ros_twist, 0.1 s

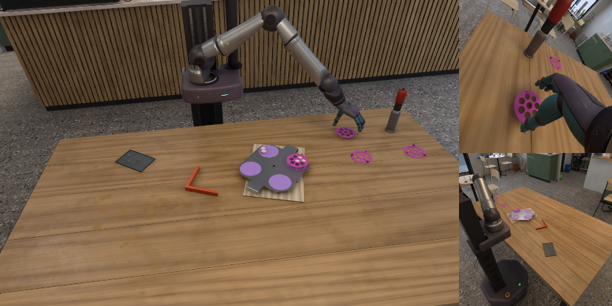R 296 632 46, -3 2 -100, 40 92 1, 94, tips 15 -8 124, 21 101 126, 4 101 126, -12 102 122, -28 101 104. Base. Camera 1452 13 877, -78 5 -62, 10 99 -4

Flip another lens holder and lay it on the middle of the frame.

twist: {linear: {x: 0.007, y: -0.007, z: -0.020}, angular: {x: 0.00, y: 0.00, z: 0.00}}
gripper: {position: 0.094}
thumb: {thumb_x: 0.000, thumb_y: 0.000, thumb_z: 0.000}
index: {index_x: 0.000, index_y: 0.000, index_z: 0.000}
middle: {middle_x: 0.000, middle_y: 0.000, middle_z: 0.000}
ring: {ring_x: 0.000, ring_y: 0.000, ring_z: 0.000}
little: {little_x: 0.000, little_y: 0.000, little_z: 0.000}
cmd_vel: {linear: {x: 0.000, y: 0.000}, angular: {z: 0.00}}
